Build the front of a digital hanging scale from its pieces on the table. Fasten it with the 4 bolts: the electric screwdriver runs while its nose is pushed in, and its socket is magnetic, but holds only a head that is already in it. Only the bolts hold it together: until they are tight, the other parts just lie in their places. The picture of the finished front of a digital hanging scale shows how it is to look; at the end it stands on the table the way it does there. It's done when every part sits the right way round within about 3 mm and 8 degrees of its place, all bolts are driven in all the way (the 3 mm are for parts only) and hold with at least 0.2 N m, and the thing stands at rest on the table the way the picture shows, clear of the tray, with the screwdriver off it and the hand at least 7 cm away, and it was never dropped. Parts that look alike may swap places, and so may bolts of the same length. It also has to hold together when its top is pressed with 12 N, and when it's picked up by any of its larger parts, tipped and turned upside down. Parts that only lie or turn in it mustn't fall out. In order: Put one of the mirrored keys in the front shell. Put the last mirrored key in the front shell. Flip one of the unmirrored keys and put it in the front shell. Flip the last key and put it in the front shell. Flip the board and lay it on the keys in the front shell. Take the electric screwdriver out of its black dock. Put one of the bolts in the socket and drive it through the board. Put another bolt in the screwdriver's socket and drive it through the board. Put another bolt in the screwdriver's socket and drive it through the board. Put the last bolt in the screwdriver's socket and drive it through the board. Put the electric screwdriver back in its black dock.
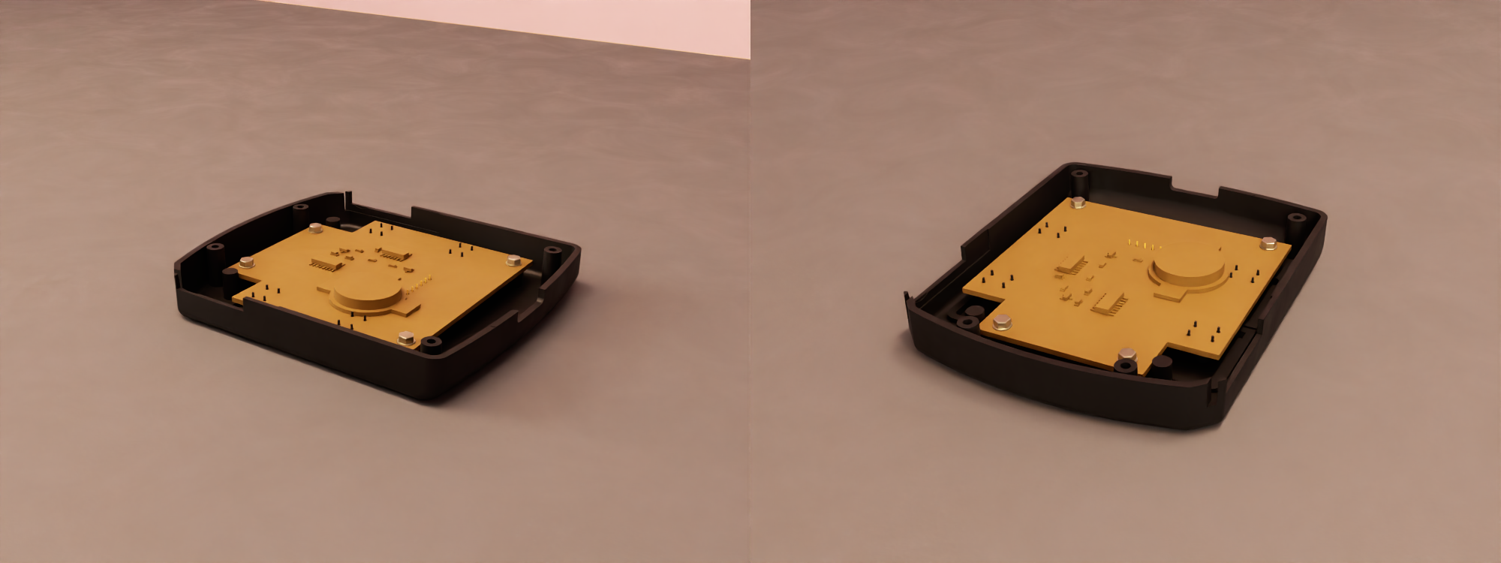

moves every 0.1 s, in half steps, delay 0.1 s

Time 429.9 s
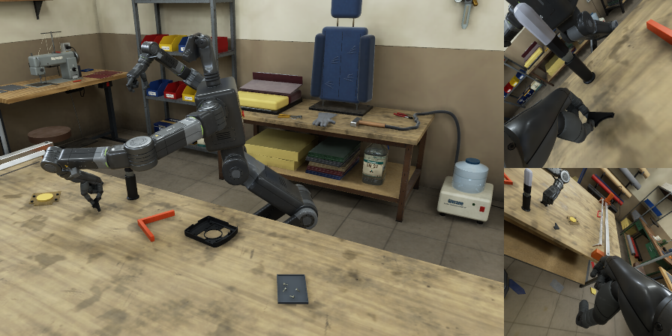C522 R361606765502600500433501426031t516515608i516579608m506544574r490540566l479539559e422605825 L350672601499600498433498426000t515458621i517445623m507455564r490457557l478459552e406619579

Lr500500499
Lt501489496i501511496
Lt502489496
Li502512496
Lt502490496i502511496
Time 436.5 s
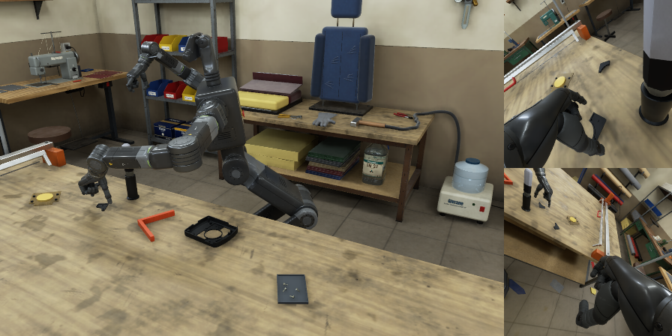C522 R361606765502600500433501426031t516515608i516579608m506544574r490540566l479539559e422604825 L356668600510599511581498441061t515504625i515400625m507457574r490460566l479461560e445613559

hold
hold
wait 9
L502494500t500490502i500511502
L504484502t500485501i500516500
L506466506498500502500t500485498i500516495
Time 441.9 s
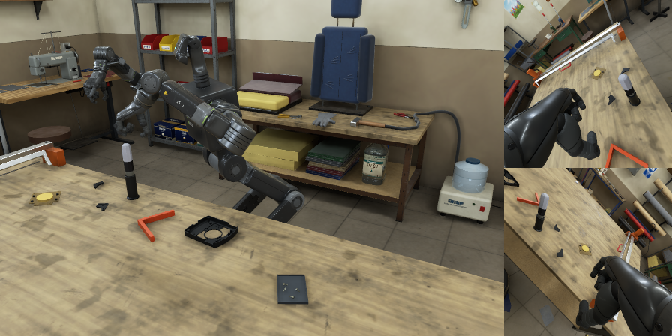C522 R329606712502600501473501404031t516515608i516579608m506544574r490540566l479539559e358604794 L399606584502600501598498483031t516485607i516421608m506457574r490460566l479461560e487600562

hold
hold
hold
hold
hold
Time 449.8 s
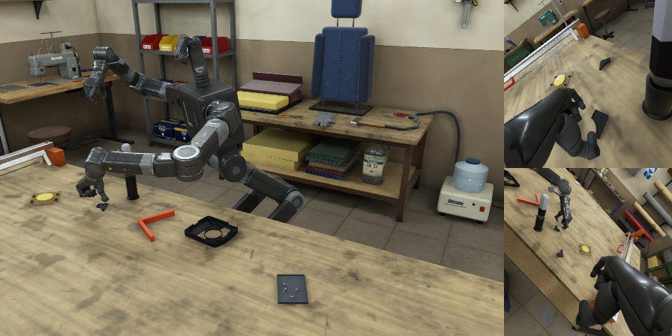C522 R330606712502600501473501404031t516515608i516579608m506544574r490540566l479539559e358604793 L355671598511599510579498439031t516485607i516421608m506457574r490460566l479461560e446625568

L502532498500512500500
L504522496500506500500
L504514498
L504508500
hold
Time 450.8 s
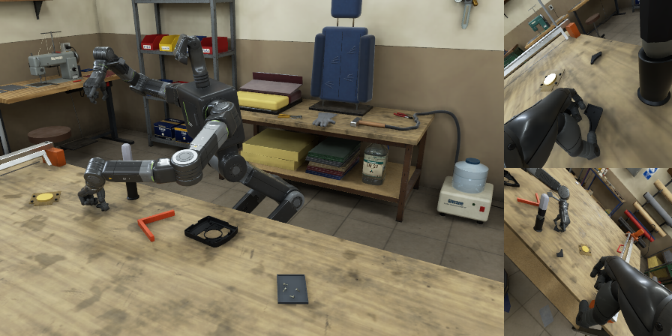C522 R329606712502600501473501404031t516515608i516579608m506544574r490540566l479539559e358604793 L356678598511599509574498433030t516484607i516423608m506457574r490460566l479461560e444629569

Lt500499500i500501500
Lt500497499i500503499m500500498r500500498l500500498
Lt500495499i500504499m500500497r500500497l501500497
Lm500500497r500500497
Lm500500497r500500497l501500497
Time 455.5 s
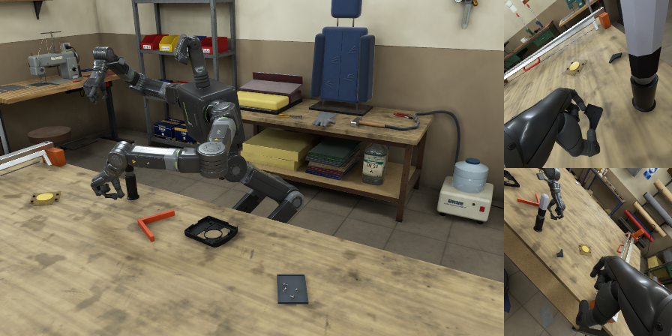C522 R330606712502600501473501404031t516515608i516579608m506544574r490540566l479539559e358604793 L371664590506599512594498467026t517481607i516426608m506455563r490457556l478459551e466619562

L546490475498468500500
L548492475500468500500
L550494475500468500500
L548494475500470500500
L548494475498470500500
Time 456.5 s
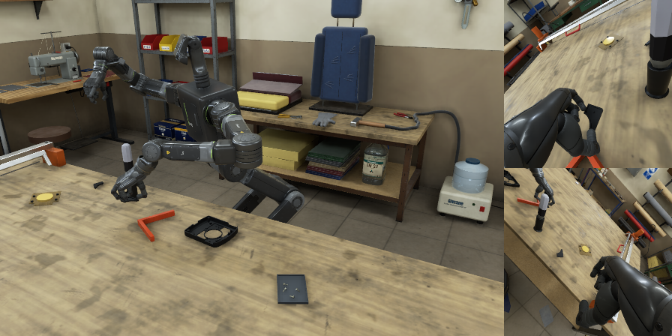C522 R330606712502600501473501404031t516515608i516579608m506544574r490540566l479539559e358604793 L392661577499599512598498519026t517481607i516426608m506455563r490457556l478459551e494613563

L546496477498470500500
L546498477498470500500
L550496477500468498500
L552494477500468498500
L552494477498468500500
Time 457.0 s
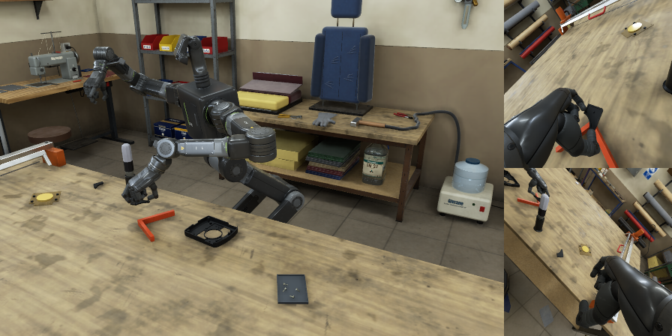C522 R330606712502600501473501404031t516515608i516579608m506544574r490540566l479539559e358604793 L404660572497599511590498544026t517481607i516426608m506455563r490457556l478459551e505609567

L550496477498470500500
L548500479498470498500
L544502477500468498500
L544504479500468500500
L546502475500468500500
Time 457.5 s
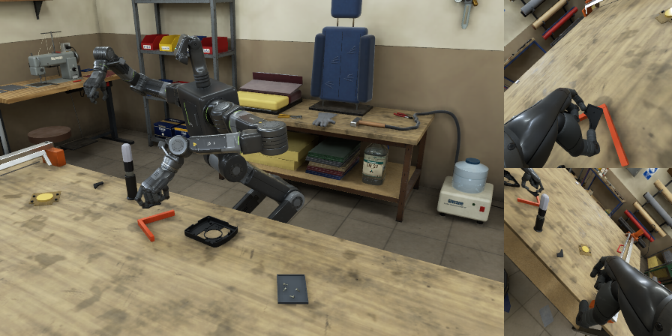C522 R330606712502600501473501404031t516515608i516579608m506544574r490540566l479539559e358604793 L415660566495599509576498565026t517481607i516426608m506455563r490457556l478459551e514605572

L546500475498470498500
L544498475498470498500
L544500475498468498500e525496518
Re502498500 L546500473500468500500
L546502475500468500500e523496518
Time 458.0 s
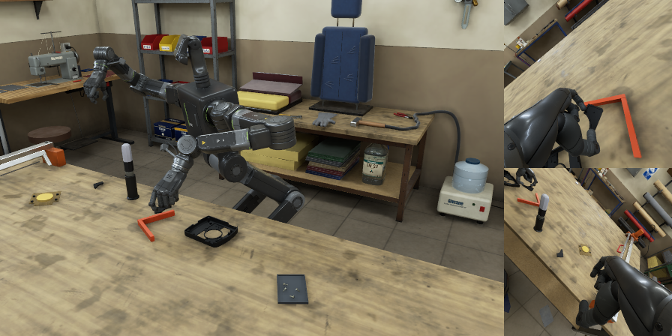C522 R330606712502600501473501404031t516515608i516579608m506544574r490540566l479539559e358605793 L426661560493600506556499583026t517481607i516426608m506455563r490457556l478459551e521602576

Re506490504 L544498473498470500500
L544510477500468498500
L542502475500468498500
L542506479500468498500
L544506479498470498500
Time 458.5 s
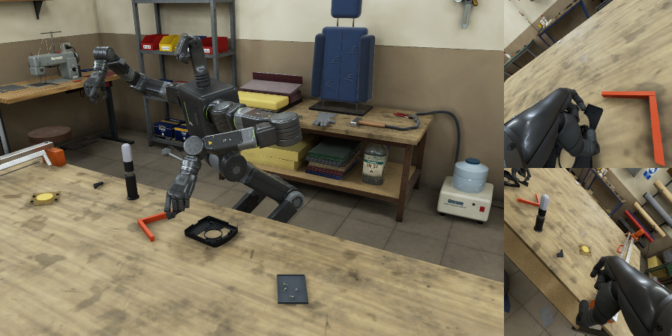C522 R330606712502600501473501404031t516515608i516579608m506544574r490540566l479539559e358604793 L436662554492600505533498595026t517481607i516426608m506455563r490457556l478459551e526601580

L546508479498470498500
L548508477500468498500e513500513
L546508475500468498500
L542508475500470500500
L542510477500468498500
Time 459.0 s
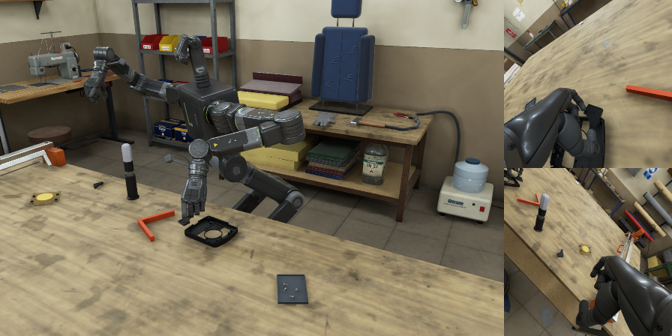C522 R330606712502600501473501404031t516515608i516579608m506544574r490540566l479539559e358605793 L447664548493600502507498600026t517481607i516426608m506455563r490457556l478459551e529600582

L540516479500470498500t500495499
L533518480500472498500
L527518484500476500500
L519516489500482500500
L512512495500488498500
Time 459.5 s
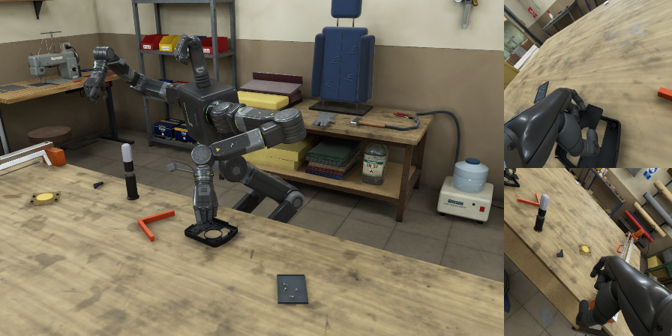C522 R330606712502600501473501404031t516515608i516579608m506544574r490540566l479539559e357605793 L456668543492600501484498599025t516481607i516426608m506455563r490457556l478459551e529599583

L504506498498494498500
hold
hold
hold
hold
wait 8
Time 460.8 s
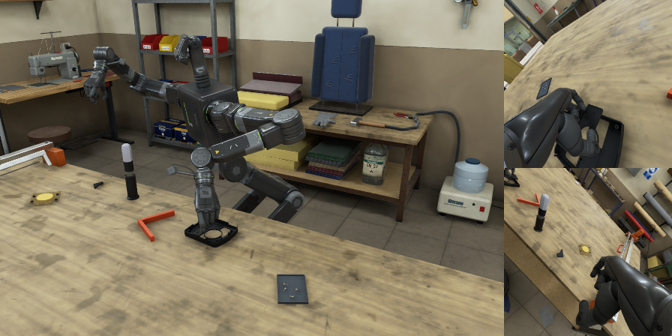C522 R330606712502600501473501404031t516515608i516579608m506544574r490540566l479539559e357605793 L457670543493600500480499598025t516481607i516426608m506455563r490457556l478459551e528599582

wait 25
L502500504500500502500t500492498i501507498m500500501r500500501l500500501
L503502510500498506500t501487496i502512496
L507508518499498512500t501485495i503515494
L510516527499498514500t501484495
L512524527499498514500t501486496i502514495m500500499r500500499l500500499
L509526519t501487496i501513496
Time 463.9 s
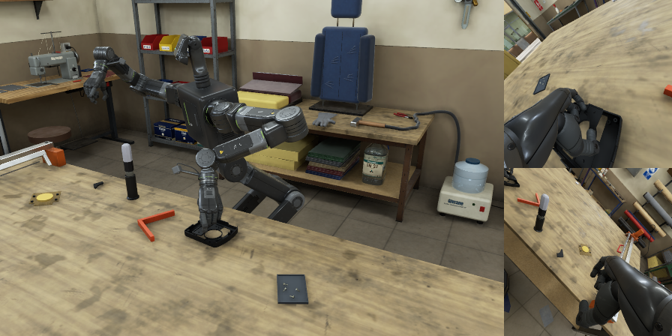C522 R330606712502600501473501404031t516515608i516579608m506544574r490540566l479539559e357605793 L458672546486599499479498598025t516480607i517426608m506455564r490457557l478459552e531598585

L503526508t501489496i501512496
L498520502i502511496
L498514500t501493498i501507498
L498506500t500499500i500501500
Lt500501500i500499500
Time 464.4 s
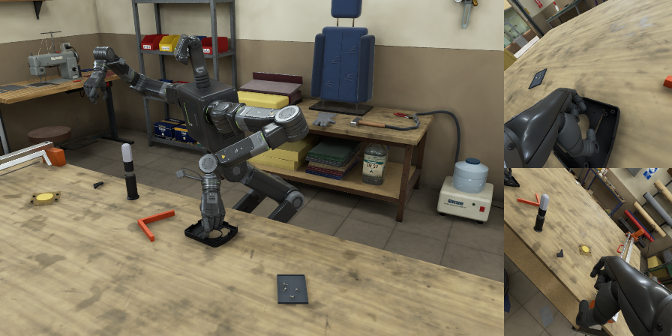C522 R330606712502600501473501404031t516515608i516579608m506544574r490540566l479539559e357605793 L458677548484599499479497598025t516480607i517426608m506455563r490457556l478459551e531598585

Lt500502500i500498500
Lt499503500i500497500
Lt500502500i500499500m500501504r500501504l501502502
Lm500501506l501502505
L500496500m500500506r500503504
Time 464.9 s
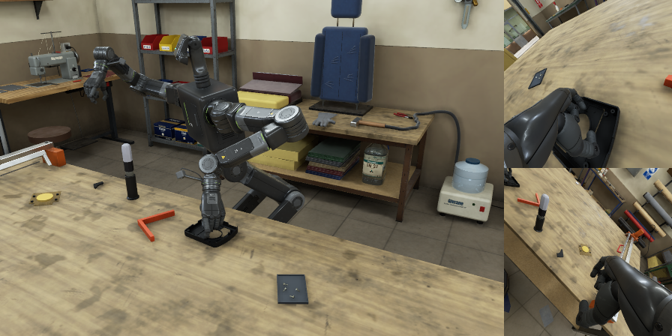C522 R330606712502600501473501404031t516515608i516579608m506544574r490540566l479539559e357605793 L458677548484599499479497598028t515483607i516423608m506456565r490458558l478460552e531598585

L500492500m500500506r500501505
L500482500m500500505r500501505l500500502
L496474502t500504502i499496502
L491470507502502498500t499509510i498491511m500500502r500500502l500500502e506506502
L487472513508502495500t499511515i499489517
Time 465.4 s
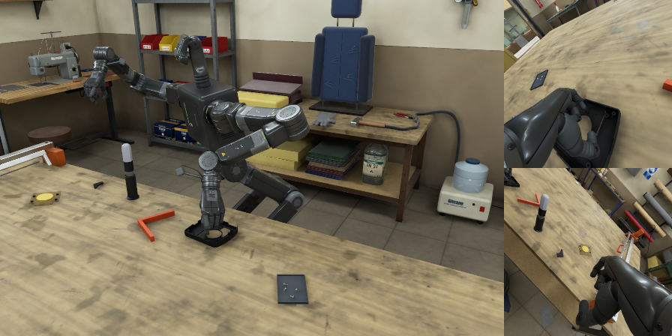C522 R330606712502600501473501404031t516515608i516579608m506544574r490540566l479539559e357605793 L458674548484599499479497598032t516485609i516421610m506456573r490460565l478461557e531597586

L485476521513504491500t500510513i500493512r500500501l500500502
L482482525515504487500t501505507i500495505
L478484527517506487500t502503503
L478486525515504487500l501500501
L483492521513504489500
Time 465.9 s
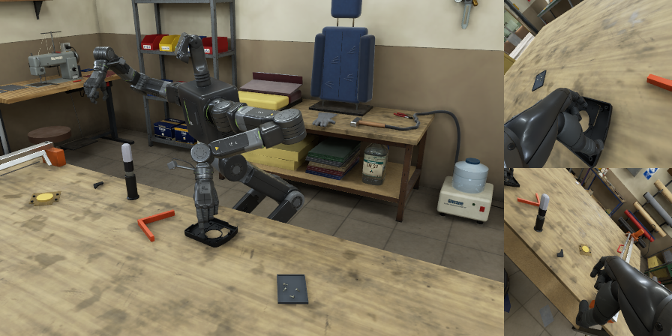C522 R330606712502600501473501404031t516515608i516579608m506544574r490540566l479539559e358604794 L454669554492599510481488598050t517497625i515409625m506456574r490460566l478461559e529599583

L487502515509502493500t498500500
L491514509506502496500
L498522504
L500522500
L502516498
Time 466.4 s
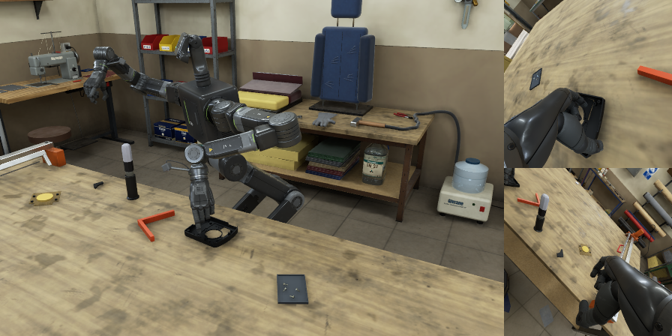C522 R330606712502600501473501404031t516515608i516579608m506544574r490540566l479539559e358604794 L452672556497599516482484597050t515497625i515408625m506456574r490460566l479461560e525601579

L500508500
hold
hold
Li501500500
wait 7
L500500500
hold
L500502500
L498502500
L496500500
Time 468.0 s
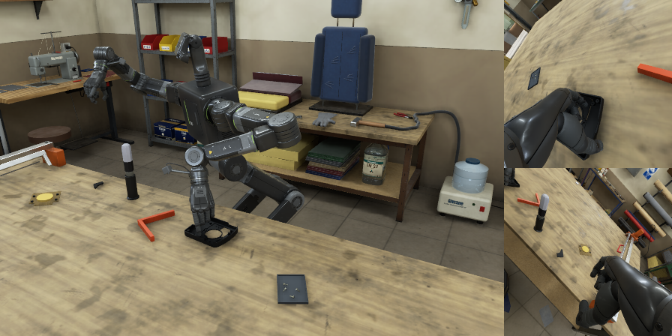C522 R330606712502600501473501404031t516515608i516579608m506544574r490540566l479539559e358604794 L452673556497599516482484597050t515497625i515409625m506456574r490460566l479461560e524601578

L494500500
L492500497
L490500497
L490500499
L490500499
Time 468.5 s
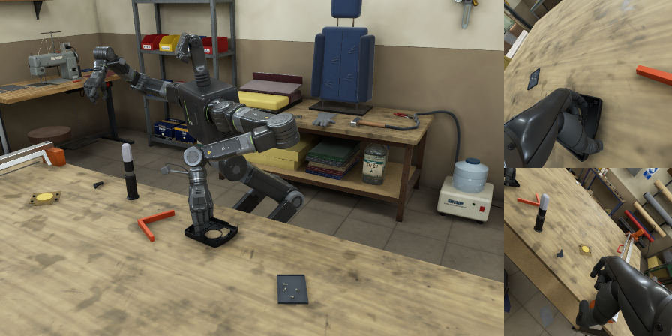C522 R330606712502600501473501404031t516515608i516579608m506544574r490540566l479539559e358604794 L451674556497599516482484597050t515497625i515408625m506456574r490460566l479461560e523602577

L492500499i500501500
L492500497
L492500497
hold
Li500501501
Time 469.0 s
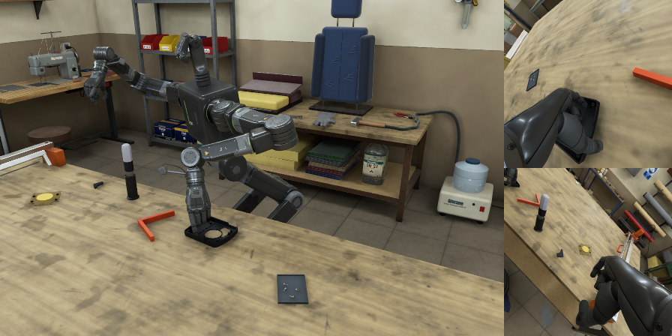C522 R330606712502600501473501404031t516515608i516579608m506544574r490540566l479539559e358604794 L449674555497599516482484597050t515497625i515409625m506456574r490460566l479461560e521602576

hold
Li501500501
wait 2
Li502500500
Le490468497
hold
Li502499499
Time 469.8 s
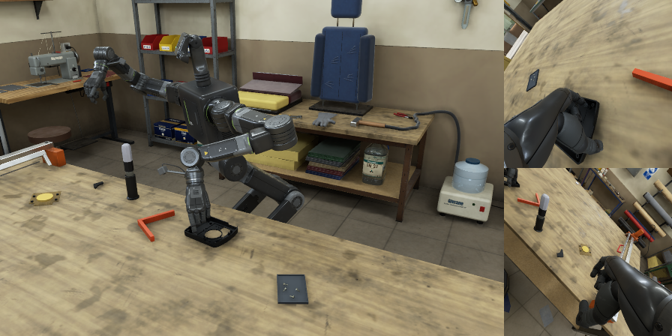C522 R330606712502600501473501404031t516515608i516579608m506544574r490540566l479539559e358604793 L449674555497599515482484597050t515497625i515409626m506456574r490460566l479461560e521602576

L498500502
L498496500
L498488500i500502498
L502476498t500497497i499508489
L508470497t501493491i500512484
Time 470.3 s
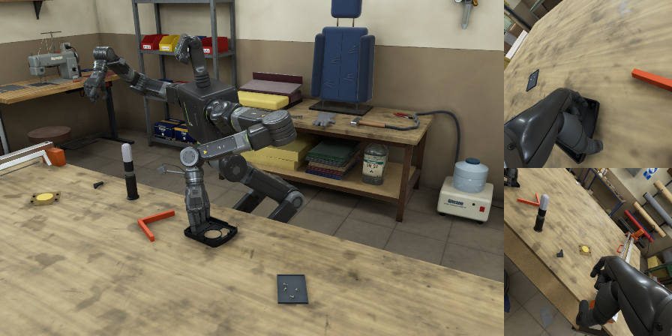C522 R330606712502600501473501404031t516515608i516579608m506544574r490540566l479539559e358604793 L448673555497599516482484597050t515497625i516409624m506456574r490460566l479461560e520599576

L523472490t501489483i500504492
L535480482t500492487i500502495
L539486481t499495501i500506496m500500499r500500499l500500499
L533490484t500490504i502515493m500500497r500500497l500500497
L519494489t501485500i503516493
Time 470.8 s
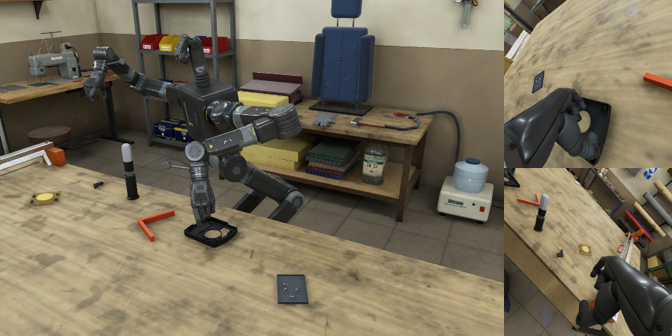C522 R330606712502600501473501404031t516515608i516579608m506544574r490540566l479539559e358604793 L454668552497599516482484597031t516485611i516422609m506456574r490460566l479461559e525594580

L508496495t500502493i499494501m500500502r500500501l500500501
hold
hold
Lt500504499
hold
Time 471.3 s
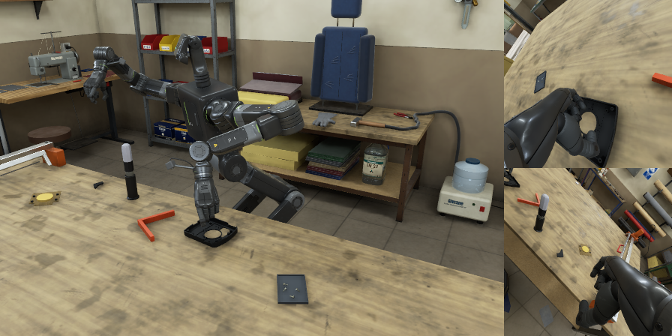C522 R330606712502600501473501404031t516515608i516579608m506544574r490540566l479539559e358604793 L456667551497599516482484597030t516483608i516422608m506456574r490460565l479461559e527592582

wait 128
Rt500499503i499503505
Rt501493511i498510513
Rt501484515i499520515
Rt499477511i501520509
Rt500482504i501510503
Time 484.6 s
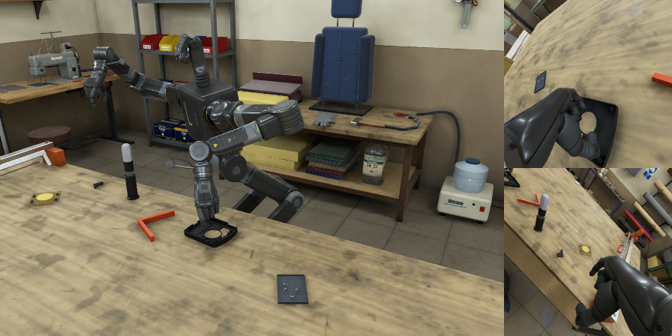C522 R330606712502600501473501404046t517507619i514592622m506544574r490540566l479539559e358604793 L456667551497599516482484597031t516485608i516421608m506456575r490460566l479461559e527592582

Rt499490499i501505499
hold
hold
hold
hold
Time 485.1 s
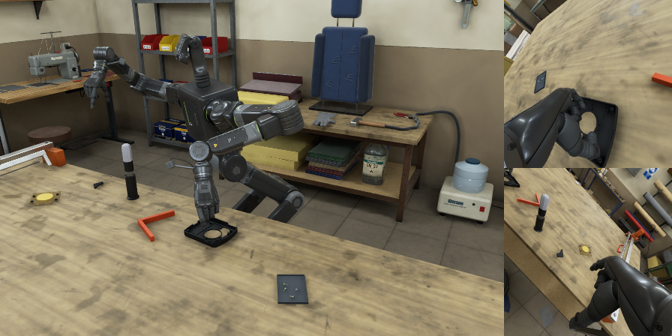C522 R330606712502600501473501404072t515488623i515605624m506544574r490540566l479539559e358604793 L456667551497599516482484597031t516485608i516421608m506456575r490460566l479461559e527592582

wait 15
R500502496500498500500t500511502i500489502
R503508490500494500500t500517502i500483502
R506518476500486500500t500516501i500484501
R511530463500476500500t500511500i500488500
R514540447500468500500t500511500i500488500
R518552435500460500500i500492500
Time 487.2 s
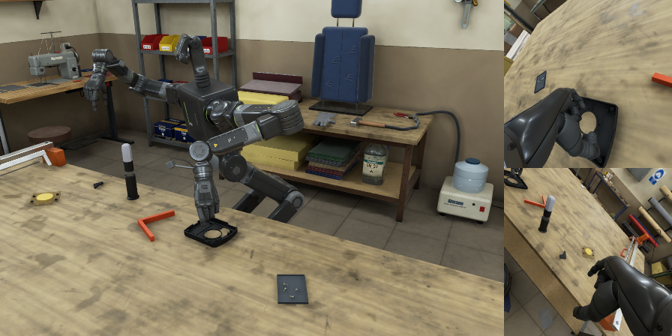C522 R331609708501600501481501402044t516506625i515586625m506544574r490540566l479539559e356606791 L456667551497599516482484597031t516485608i516421608m506456575r490460566l479461559e527592582

R519558427500454500500t500512499i501491499m500500499r500500499e469520452
R521564423500450500500t501527495i502476495m500500497r500500497l500500498
R519564421498450500500t503541487i504462487l500500497
R519568421498450500500t504537485i505465485m500500497r500500497
R519566421498452500500t499480504i497520505m500500502r500500502l500500502
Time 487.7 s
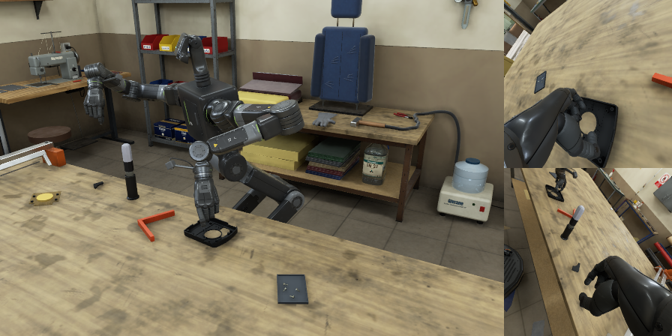C522 R335624690501600502519502402000t516538620i520555620m506544572r490540563l479539557e348611779 L456667551497599516482484597031t516485608i516421608m506456575r490460566l479461559e527592582

R525564422500452500500m500500503r500500502l500500502
R527562424500452500500r500500502e475528418
R525560426500452500500i497507501r500500502l500500501
R521562427498452500500
R521566427498450500500r500500501
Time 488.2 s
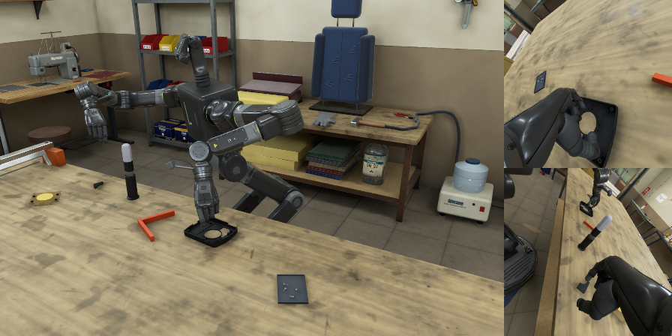C522 R341639671501600502556502417025t515519624i517574625m506544574r490540565l479539559e342619759 L456667551497599516482484597031t516485608i516421608m506456575r490460566l479461559e527592582

R519568429498450500500
R517568431500452502500
R514562435500456502500
R514556443500460502500
R511546455498468500500
